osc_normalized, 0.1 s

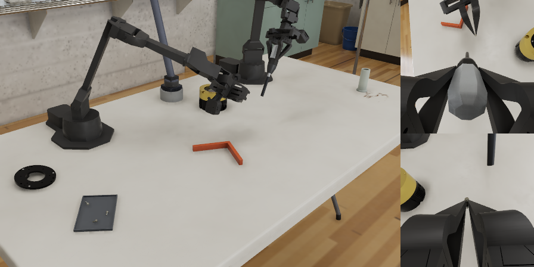R 399 -17 117, -3 73 -68, 100 3 0, 2. L 424 131 249, 10 -52 -85, -94 24 -26, 33. Camera 1310 -1138 703, -63 63 -45, 70 71 2

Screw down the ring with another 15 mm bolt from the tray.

[0.000, 0.000, 0.000, 0.000, 0.000, 0.000, 1.00, -0.089, -0.071, -0.007, -0.017, -0.022, -0.083, 0.13]
